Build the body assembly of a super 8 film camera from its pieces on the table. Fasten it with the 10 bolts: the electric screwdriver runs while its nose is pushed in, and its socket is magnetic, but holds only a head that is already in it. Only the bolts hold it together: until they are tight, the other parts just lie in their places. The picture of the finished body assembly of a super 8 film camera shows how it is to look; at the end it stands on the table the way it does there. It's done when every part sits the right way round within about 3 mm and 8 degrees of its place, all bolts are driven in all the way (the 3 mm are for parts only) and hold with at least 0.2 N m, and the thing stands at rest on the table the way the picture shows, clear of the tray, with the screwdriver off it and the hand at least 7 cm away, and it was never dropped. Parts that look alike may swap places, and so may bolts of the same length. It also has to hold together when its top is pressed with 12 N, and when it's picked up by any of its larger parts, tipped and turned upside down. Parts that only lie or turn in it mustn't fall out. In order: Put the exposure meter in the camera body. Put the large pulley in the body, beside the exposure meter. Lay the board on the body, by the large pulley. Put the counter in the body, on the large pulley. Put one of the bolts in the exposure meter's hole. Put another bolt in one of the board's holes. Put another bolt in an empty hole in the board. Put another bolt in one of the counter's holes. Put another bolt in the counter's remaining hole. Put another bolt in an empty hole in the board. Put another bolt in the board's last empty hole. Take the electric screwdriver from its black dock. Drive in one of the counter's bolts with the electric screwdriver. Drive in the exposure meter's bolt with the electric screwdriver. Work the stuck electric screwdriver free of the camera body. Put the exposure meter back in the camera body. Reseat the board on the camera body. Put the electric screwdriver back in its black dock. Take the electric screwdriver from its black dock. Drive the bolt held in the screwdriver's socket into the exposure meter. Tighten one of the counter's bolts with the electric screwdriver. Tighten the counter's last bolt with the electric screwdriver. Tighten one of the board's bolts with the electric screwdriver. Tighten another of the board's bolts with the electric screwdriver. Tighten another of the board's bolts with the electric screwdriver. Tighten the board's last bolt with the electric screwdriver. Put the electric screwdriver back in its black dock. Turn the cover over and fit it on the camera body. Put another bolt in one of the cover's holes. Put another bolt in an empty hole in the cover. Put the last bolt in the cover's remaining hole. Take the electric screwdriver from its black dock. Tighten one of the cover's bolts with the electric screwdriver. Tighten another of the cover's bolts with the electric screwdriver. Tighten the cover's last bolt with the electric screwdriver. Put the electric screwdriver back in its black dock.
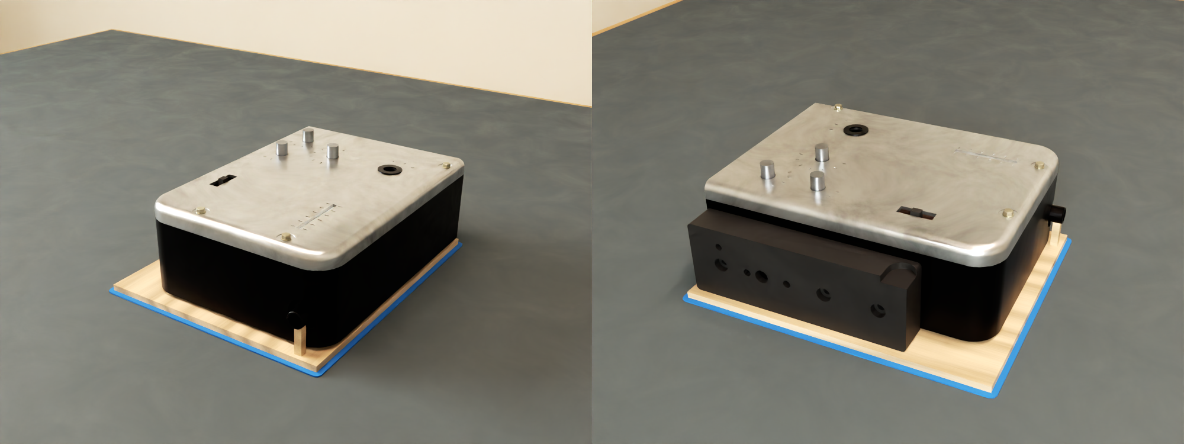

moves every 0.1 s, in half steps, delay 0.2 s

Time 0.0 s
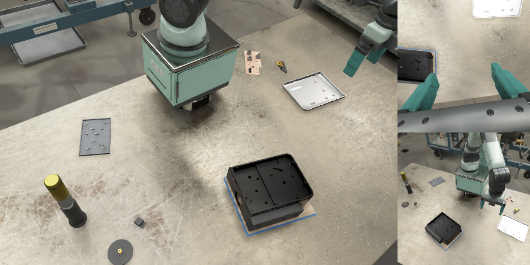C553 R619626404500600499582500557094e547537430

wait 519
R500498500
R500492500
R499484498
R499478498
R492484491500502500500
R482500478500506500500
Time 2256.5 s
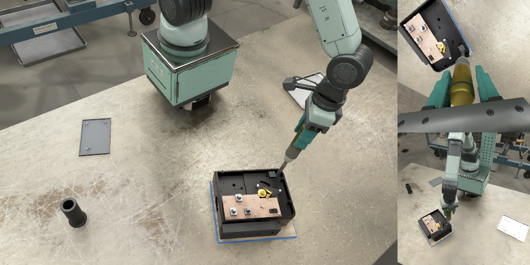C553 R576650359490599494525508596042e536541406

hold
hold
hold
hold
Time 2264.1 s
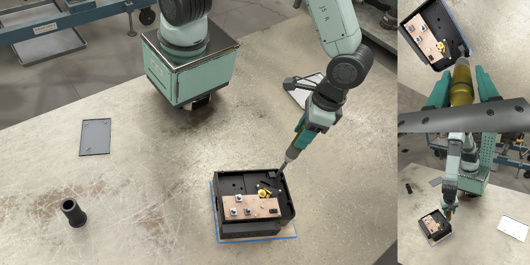C553 R576650359490599494525508596042e536541406

hold
hold
hold
hold
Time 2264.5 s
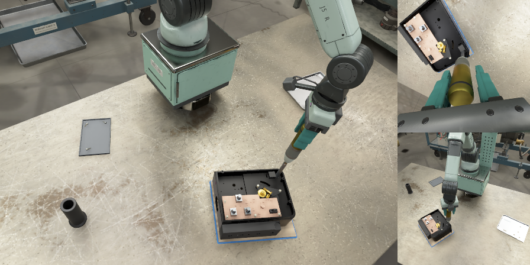C553 R576650359490599494525508596042e536541406

hold
hold
hold
hold
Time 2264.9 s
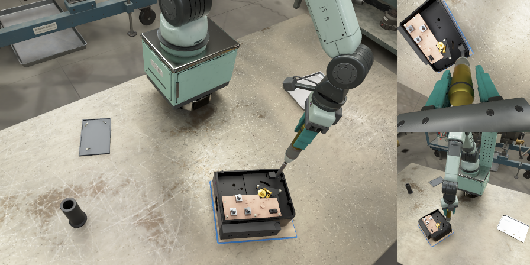C553 R576650359490599494525508596042e536541406

hold
hold
hold
hold
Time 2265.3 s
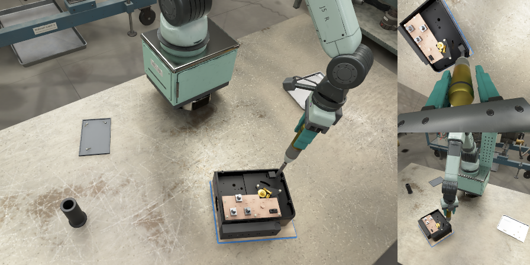C553 R576650359490599494525508596042e536541406

hold
hold
hold
hold
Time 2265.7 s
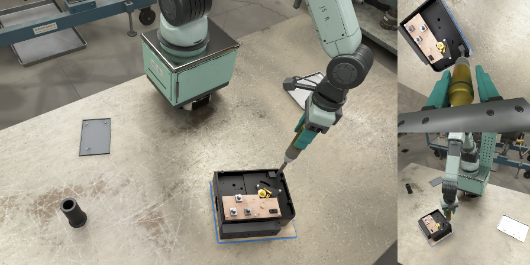C553 R576650359490599494525508596042e536541406

hold
hold
hold
hold
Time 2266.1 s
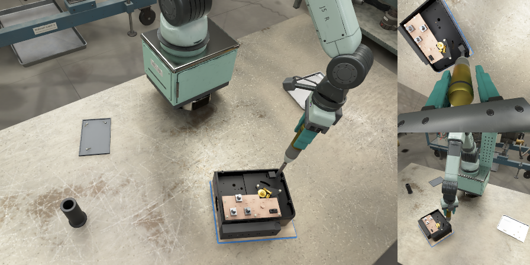C553 R576650359490599494525508596042e536541406

hold
hold
hold
hold
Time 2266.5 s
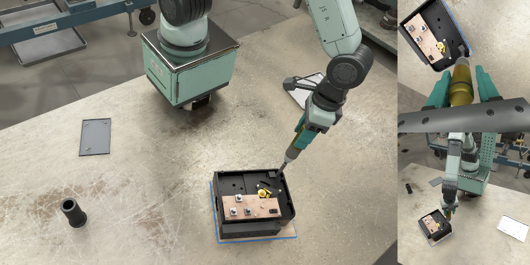C553 R576650359490599494525508596042e536541406

hold
hold
hold
hold
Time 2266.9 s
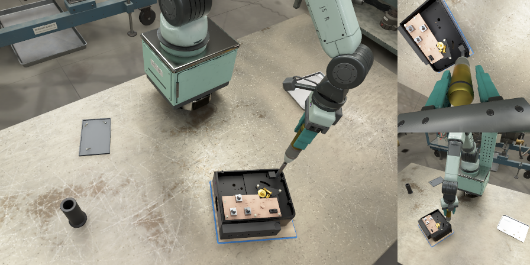C553 R576650359490599494525508596042e536541406

hold
hold
hold
hold
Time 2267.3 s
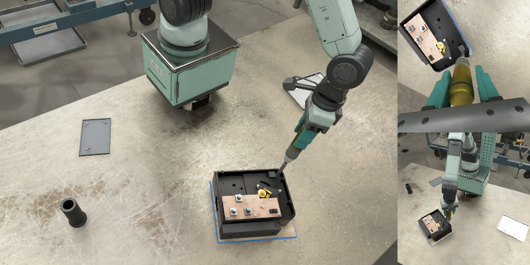C553 R576650359490599494525508596042e536541406

hold
hold
R500500500500502500500
R501504497499510498500
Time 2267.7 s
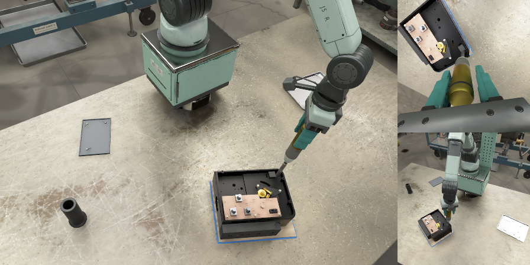C553 R576650359490599494525508596042e536541406

R501506497499520498500
R499508498497524499500
R501508497497522499500
R501508497498522497500
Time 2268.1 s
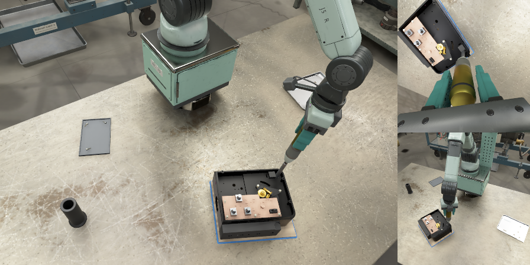C553 R576651359491599494535509593042e536541406

R501508497498524497500
R502508499497524499500
R502508499497522499500
R501508497498522497500
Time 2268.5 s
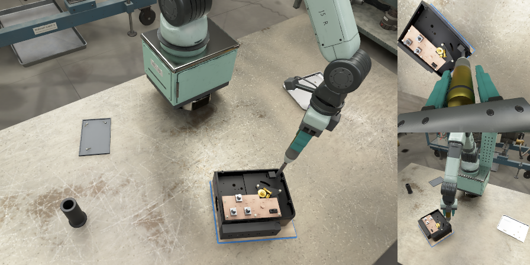C553 R576653358491599494551510586042e538542406

R499508498498524497500
R499508498497524499500
R501506497497520499500
hold
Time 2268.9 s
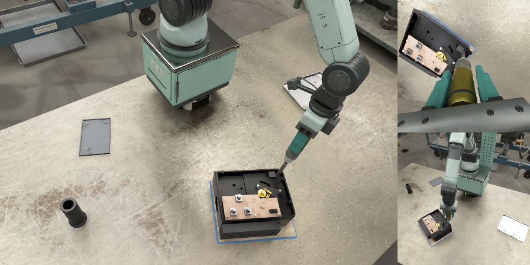C553 R576655358492599494565510575042e539542407

hold
hold
hold
R500500500500502500500
